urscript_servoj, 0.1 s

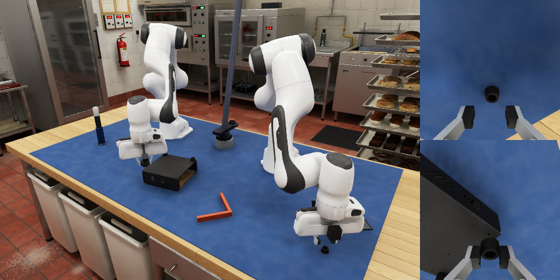R joints 57 24 -23 126 16 33 -31, 522 -50 109, 0 0 -100, 81 -59 0, 21. L joints -11 33 -27 125 32 29 -22, 471 715 46, 0 -1 -100, -66 75 0, 38. Camera 1257 891 717, -72 -57 -40, -61 79 -3
servoj([0.9986, 0.4135, -0.3941, 2.1917, 0.2872, 0.5804, -0.5461]) # right
rq_move(187) # right
servoj([-0.1910, 0.5769, -0.4744, 2.1896, 0.5555, 0.5035, -0.3841]) # left
rq_move(134) # left

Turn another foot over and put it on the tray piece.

servoj([0.9953, 0.4316, -0.3870, 2.1882, 0.2898, 0.5685, -0.5483]) # right
rq_move(201) # right
servoj([-0.2034, 0.6022, -0.4529, 2.1875, 0.5762, 0.4654, -0.3972]) # left
